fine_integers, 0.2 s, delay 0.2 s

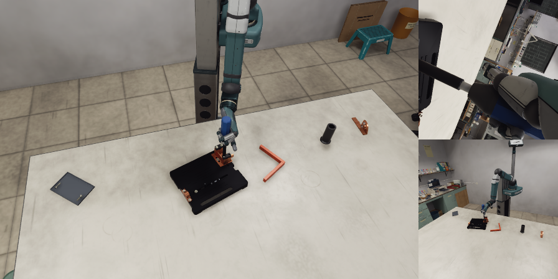R -11 -614 193, -63 -67 -40, 72 -69 2, 0, tips 65 96 79, 21 36 84, 5 27 65. Base. Camera 30 -1312 1047, -6 64 -76, 100 10 0
-1069,-61381,19257,21286,9003,-13832,0,6469,9595,7879,2110,3631,8421,480,2730,6498,0,0,0

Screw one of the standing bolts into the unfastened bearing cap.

-1195,-61385,18718,21313,9000,-13776,0,6452,9529,7988,2126,3647,7398,533,3369,5727,11,0,-2
